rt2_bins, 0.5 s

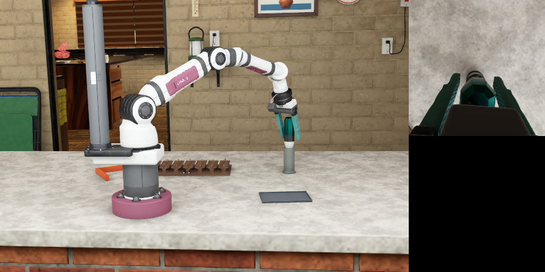R 449 -442 133, 27 -20 -94, -58 -82 0, 50. Camera -1460 -347 487, 98 11 -18, 11 -99 -2

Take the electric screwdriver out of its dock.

0 125 130 125 133 138 130 94
